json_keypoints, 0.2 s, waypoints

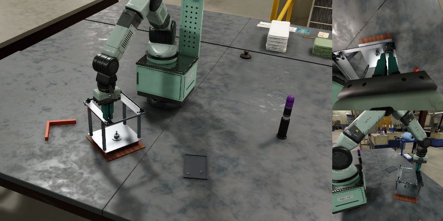R 531 -31 201, 1 -1 -100, 86 -52 1, 10. Camera 1627 648 1026, -79 -31 -53, -39 92 4
{"arm": {"points": [530.0, -30.7, 320.9, 517.9, -23.7, 200.8, 543.4, -39.1, 201.0]}}

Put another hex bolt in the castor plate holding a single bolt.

{"arm": {"points": [530.1, -30.7, 324.9, 517.9, -23.7, 204.8, 543.4, -39.1, 205.0]}}
